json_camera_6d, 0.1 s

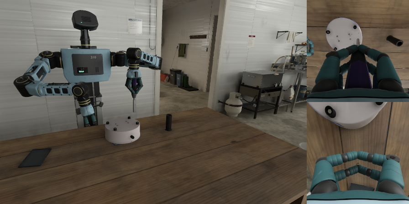R -342 137 1008, 13 92 37, 42 29 -86, 0, tips 19 -6 107, 19 4 107, -19 5 107, -19 -5 107. L -118 -66 1096, -3 96 29, 89 -10 44, 0, tips 19 8 129, 19 -7 129, -19 -9 129, -19 10 130. Base. Camera 1320, 2 -95 -30
{"right": {"position": [-0.342, 0.137, 1.008], "rotation": [0.899, -0.271, 0.344, 0.416, 0.289, -0.862], "gripper": 0.000, "thumb": [0.019, -0.006, 0.107], "index": [0.019, 0.004, 0.107], "middle": [-0.019, 0.005, 0.107], "ring": [-0.019, -0.005, 0.107]}, "left": {"position": [-0.118, -0.066, 1.096], "rotation": [-0.447, -0.276, 0.851, 0.894, -0.104, 0.435], "gripper": 0.000, "thumb": [0.019, 0.008, 0.129], "index": [0.019, -0.007, 0.129], "middle": [-0.019, -0.009, 0.129], "ring": [-0.019, 0.010, 0.130]}, "base": [0.000, 0.000, 0.000]}

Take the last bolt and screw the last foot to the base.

{"right": {"position": [-0.291, 0.126, 1.025], "rotation": [0.836, -0.321, 0.446, 0.532, 0.268, -0.803], "gripper": 0.000, "thumb": [0.019, 0.000, 0.103], "index": [0.019, -0.005, 0.099], "middle": [-0.019, -0.005, 0.098], "ring": [-0.019, 0.005, 0.098]}, "left": {"position": [-0.118, -0.067, 1.096], "rotation": [-0.446, -0.278, 0.851, 0.894, -0.105, 0.435], "gripper": 0.000, "thumb": [0.018, -0.004, 0.123], "index": [0.019, 0.013, 0.117], "middle": [-0.019, 0.013, 0.117], "ring": [-0.019, -0.014, 0.117]}, "base": [0.000, 0.000, 0.000]}
